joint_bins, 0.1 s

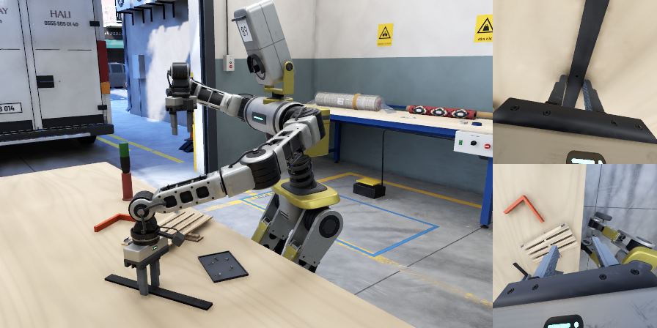R joints 109 49 -79 120 114 -105 135, 336 -173 1070, 1 0 -100, -86 -50 0, 64. L joints 74 40 -89 56 85 -75 -31, 552 337 772, 0 0 -100, 74 67 0, 32. Torso joints 369. Base. Camera 666 1271 1306, -36 -90 -24, -93 37 -1

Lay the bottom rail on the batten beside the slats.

128 128 128 128 128 128 128 147 128 128 128 128 128 128 128 67 128 128 128 128
